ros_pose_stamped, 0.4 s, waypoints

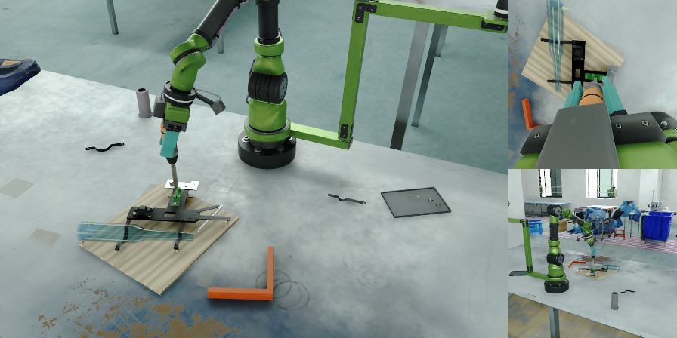R 324 -114 190, 16 -25 -95, -83 -56 1, 35. Camera 1054 430 787, -73 -33 -60, -41 91 0
pose: {position: {x: 0.3244, y: -0.1136, z: 0.1905}, orientation: {x: 0.874, y: -0.462, z: 0.131, w: 0.076}}
gripper: {position: 0.0352}

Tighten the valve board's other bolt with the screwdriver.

pose: {position: {x: 0.3515, y: -0.1033, z: 0.1918}, orientation: {x: 0.874, y: -0.462, z: 0.132, w: 0.076}}
gripper: {position: 0.0000}
